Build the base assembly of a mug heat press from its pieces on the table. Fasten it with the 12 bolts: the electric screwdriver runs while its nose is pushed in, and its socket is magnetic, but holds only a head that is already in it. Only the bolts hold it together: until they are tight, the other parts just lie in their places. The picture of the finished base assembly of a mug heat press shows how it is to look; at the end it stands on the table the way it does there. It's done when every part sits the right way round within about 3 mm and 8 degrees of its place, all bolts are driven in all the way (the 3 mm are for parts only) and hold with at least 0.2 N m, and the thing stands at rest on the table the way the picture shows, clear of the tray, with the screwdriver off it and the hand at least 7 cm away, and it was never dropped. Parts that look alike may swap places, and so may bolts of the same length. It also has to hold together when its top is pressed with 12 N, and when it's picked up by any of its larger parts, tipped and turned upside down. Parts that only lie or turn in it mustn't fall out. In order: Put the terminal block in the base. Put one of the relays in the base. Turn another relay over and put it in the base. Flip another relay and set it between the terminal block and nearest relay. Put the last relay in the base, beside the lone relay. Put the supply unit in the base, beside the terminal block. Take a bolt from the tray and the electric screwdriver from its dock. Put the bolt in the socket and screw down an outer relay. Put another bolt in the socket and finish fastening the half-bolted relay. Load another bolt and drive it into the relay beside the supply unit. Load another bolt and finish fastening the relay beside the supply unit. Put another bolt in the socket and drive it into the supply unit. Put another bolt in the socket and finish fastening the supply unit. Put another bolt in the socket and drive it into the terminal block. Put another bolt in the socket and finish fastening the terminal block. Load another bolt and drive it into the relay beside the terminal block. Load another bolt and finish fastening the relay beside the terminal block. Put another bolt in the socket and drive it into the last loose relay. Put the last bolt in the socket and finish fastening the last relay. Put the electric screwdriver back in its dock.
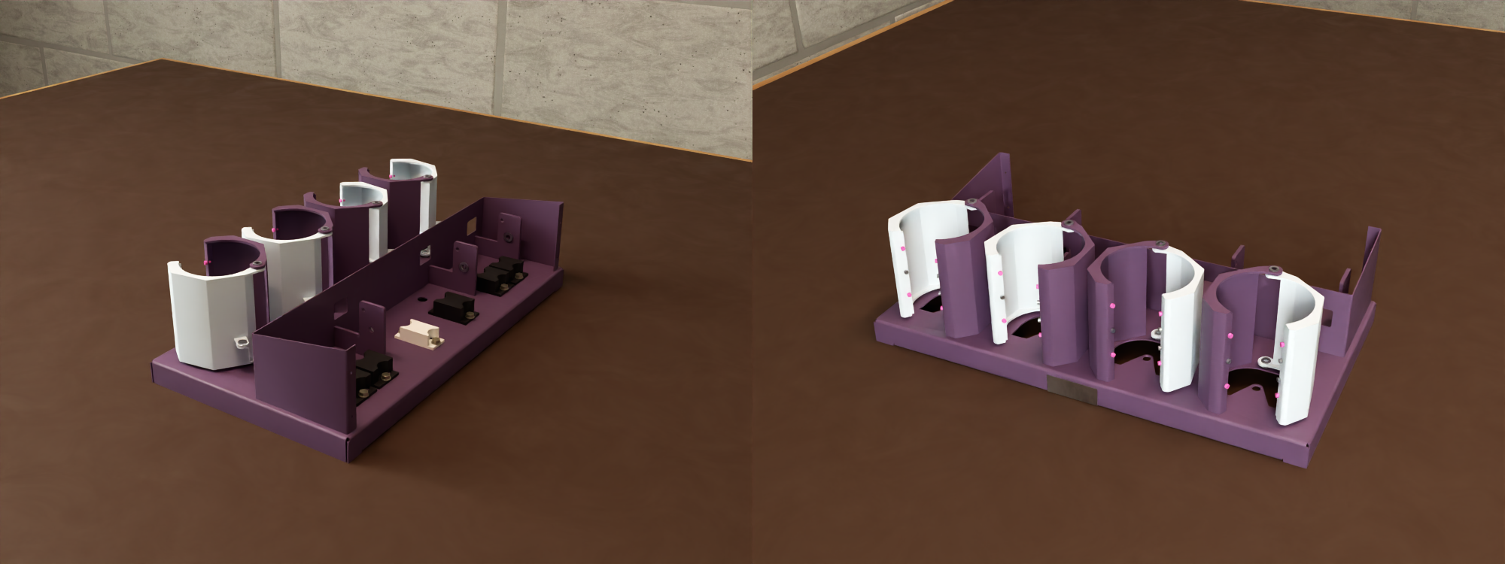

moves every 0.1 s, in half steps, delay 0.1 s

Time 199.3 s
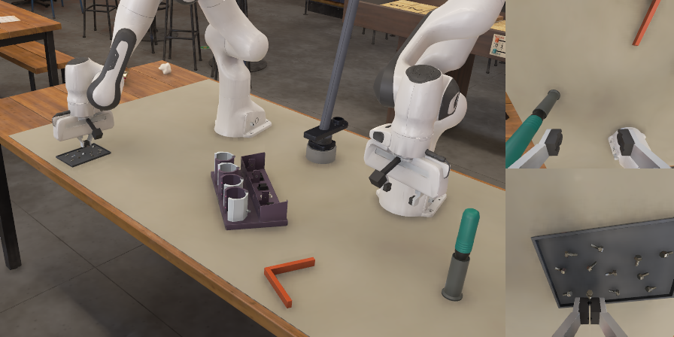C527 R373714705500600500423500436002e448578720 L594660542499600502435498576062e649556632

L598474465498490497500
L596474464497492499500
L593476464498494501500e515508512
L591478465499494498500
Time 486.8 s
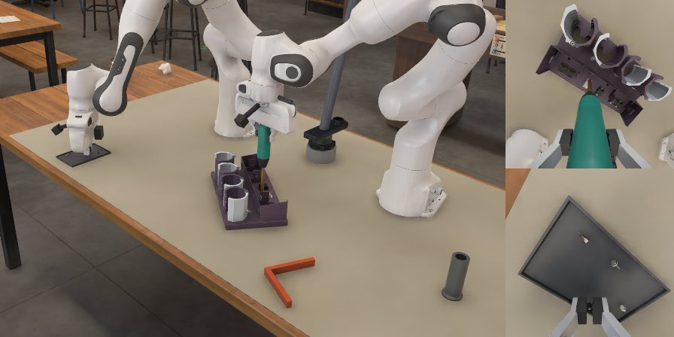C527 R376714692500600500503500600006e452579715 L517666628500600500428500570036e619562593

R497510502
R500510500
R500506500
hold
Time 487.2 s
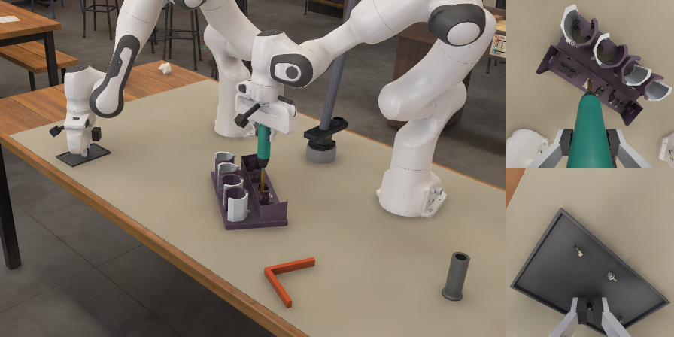C527 R374716693500600500504500600006e450581714 L517666628500600500428500570036e619562593

R500500500500500500514
R500500500500500500505
R500500500
hold
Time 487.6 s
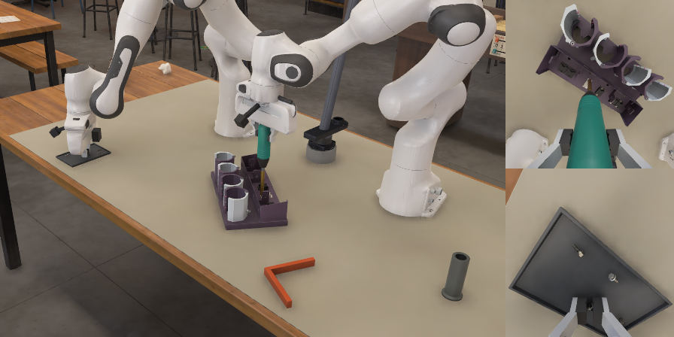C527 R374716693500600500504500600012e450581714 L517666628500600500428500570036e619562593

hold
hold
R502496499
R502488499
R506486501500490500500
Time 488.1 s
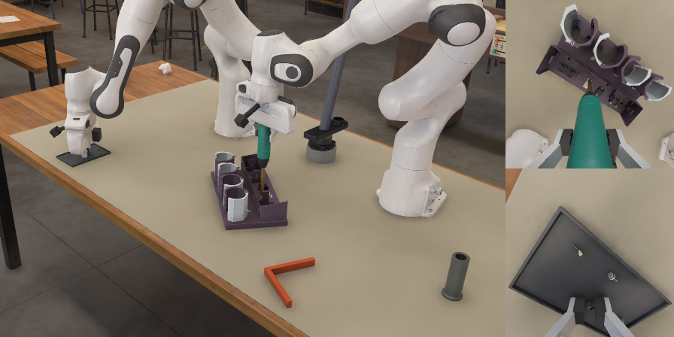C527 R375716693500600500504500600011e450581714 L517666628500600500428500570036e619562593

R511490503500474500500
R517496504500460500500
R519498505500452500500
R519498507500458500500
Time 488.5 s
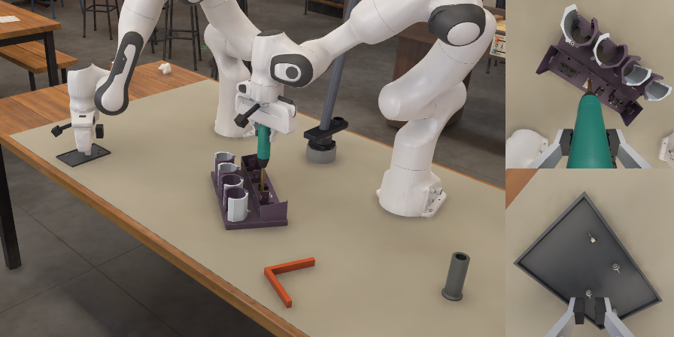C527 R377714693499600500482500598011e451578717 L517666628500600500428500570036e619562593

R515496502500470500500
R510498501500484500500e506496501
R506500501
hold
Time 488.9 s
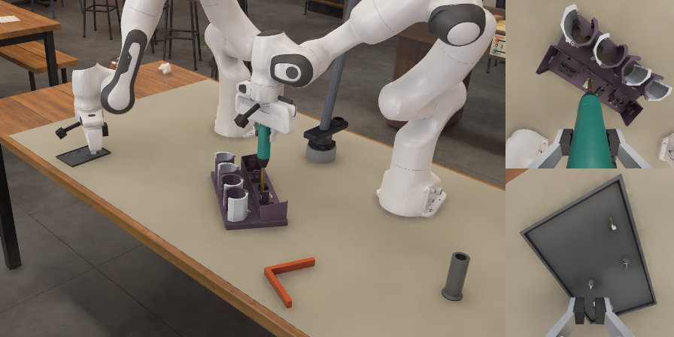C527 R380714694499600500463500593011e451576719 L517666628500600500428500570036e619562593

R498500501500500500500
hold
R500500500
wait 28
R500500500500500500503
R499506498500504500500 L500502500
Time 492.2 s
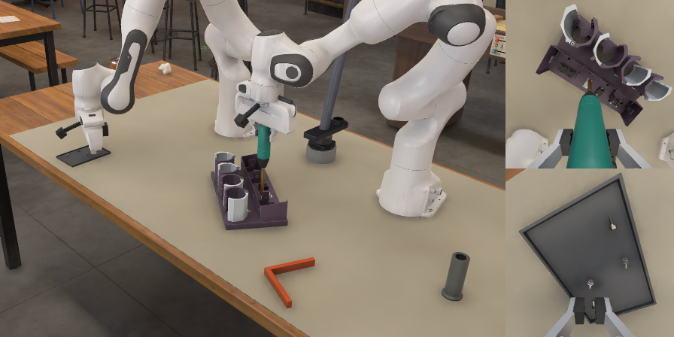C527 R380714694499600500463500593011e451576719 L517666628500600500428500570036e619562593

R497512499500510500500 L500506500
R497512499500510500495 L501508502
R497508499 L501510502
hold
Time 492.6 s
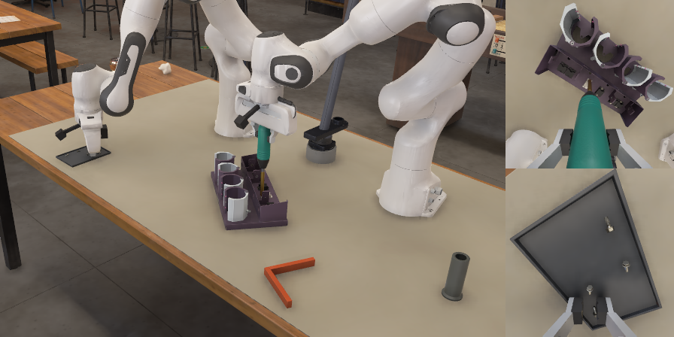C527 R380715694499600500468500595008e451577718 L517667628500600500428500570036e618562593

R500504500 L500508500
hold
R500504500
R500502500
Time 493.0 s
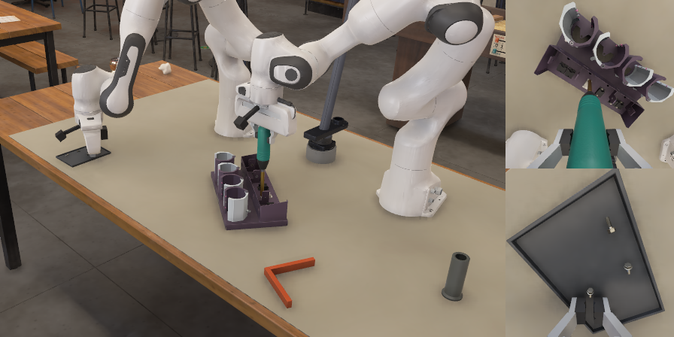C527 R380716694499600500468500595008e450578718 L517667628500600500428500570036e617562593

R500504500
hold
hold
R500500500500500500492
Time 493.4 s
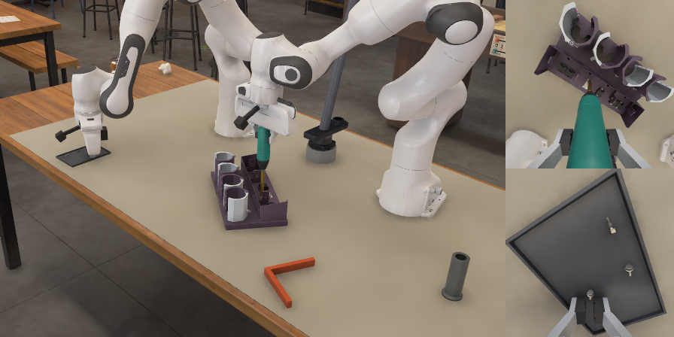C527 R380717694499600500468500595008e450578717 L517667628500600500428500570036e617562593

hold
hold
L500506500
hold
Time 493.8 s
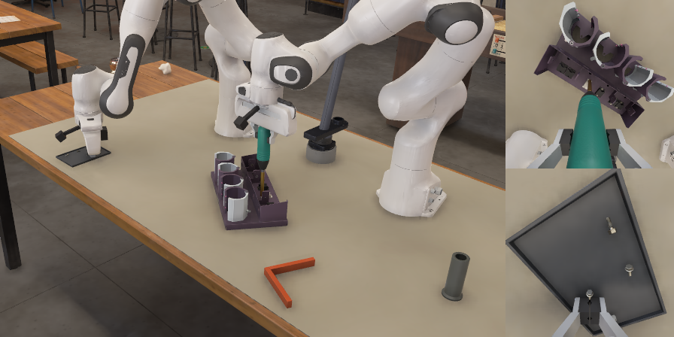C527 R380717694499600500468500595002e450578717 L517668628500600500428500570036e617562593

hold
hold
R500494500 L502506499
R500486500
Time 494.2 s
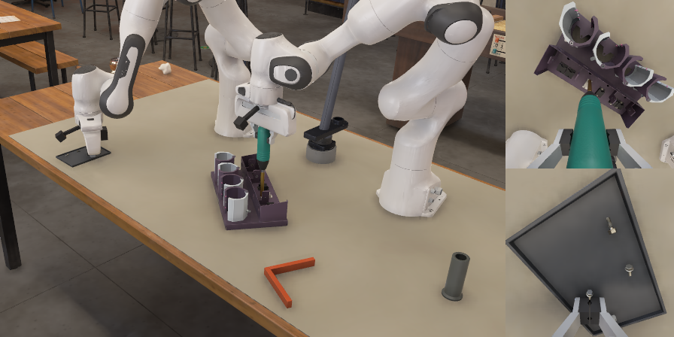C527 R380717694499600500468500595002e450578717 L517668628500600500428500570036e617562594

R500482500
R500484500 L500508500
R502490499
hold
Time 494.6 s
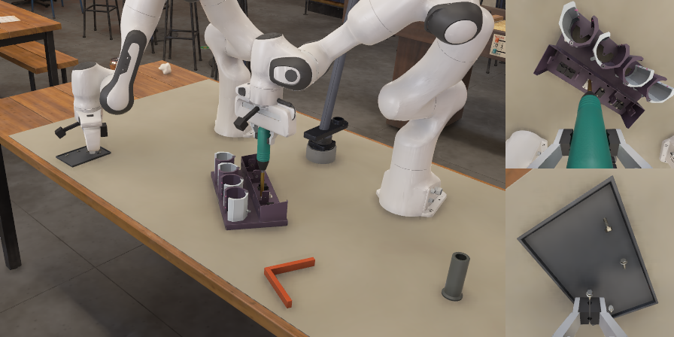C527 R380713694499600500468500595002e451576719 L517668628500600500428500570036e617562594

hold
L502506499
hold
hold
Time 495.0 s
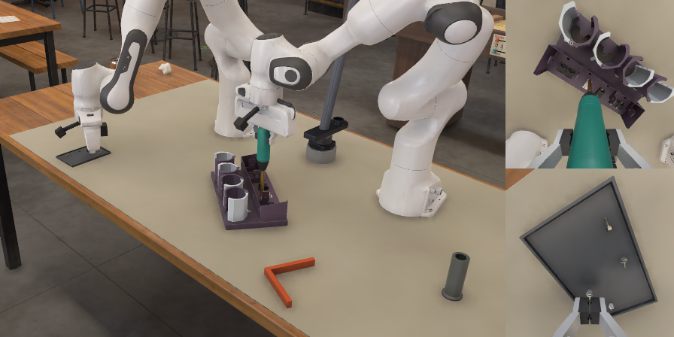C527 R380713694499600500468500595002e452576719 L517668628500600500428500570036e617562594

hold
hold
hold
hold
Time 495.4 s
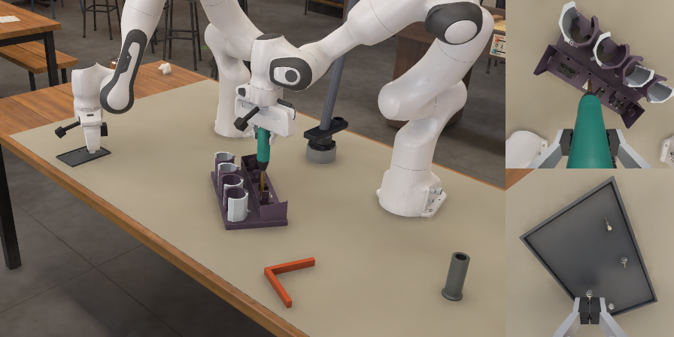C527 R380713694499600500468500595002e452576719 L517668628500600500428500569036e617562594

hold
L502506499
hold
hold
hold
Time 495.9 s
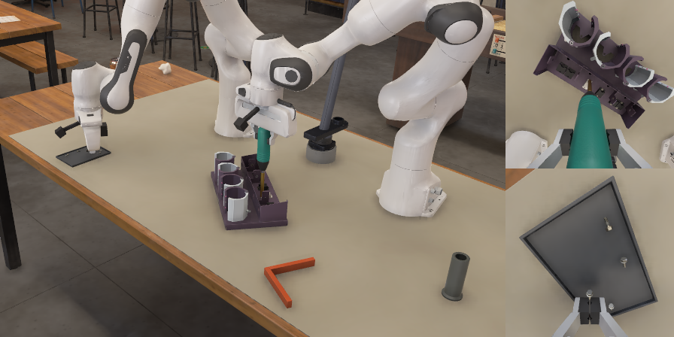C527 R380713694499600500468500595002e452576719 L517668628500600500428500570036e617562593

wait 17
R501492502499504498500 L502500499
R501480502496514498500 L502490499
R511468495491530494500 L502482499500498500500
R530464488488548488500 L500472500
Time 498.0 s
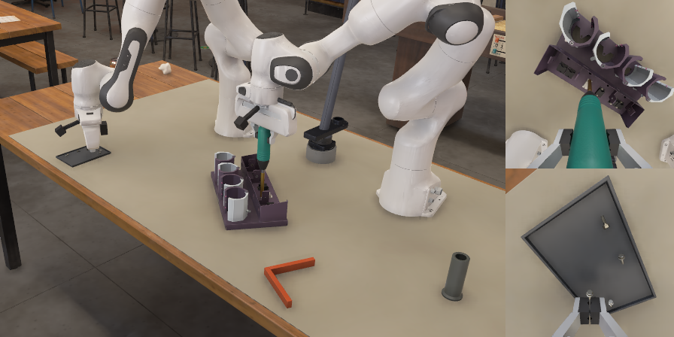C527 R380711694500600499472501596002e452575720 L517667628500600500428500570036e618562593

R542464484488562484500e531470516 L498450504500498500500
R544468484488568481500 L495430503500494500500
R544472487490570476500 L480416510500492500500
R543476490490570473500 L462412519500490500500
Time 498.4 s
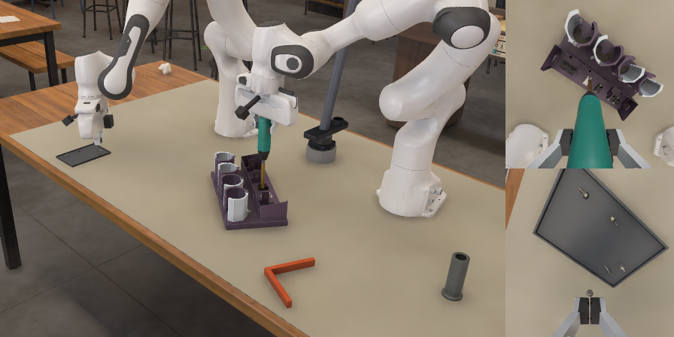C527 R387704691507599488515511598002e458569724 L517658628500600500427500568036e622563591

R542480488492570472500 L447414528500488500500
R538482489494570471500 L438420536500486500500
R536486490494568468500 L430436543500484500500
R536490490497566464500 L422456548500482500500
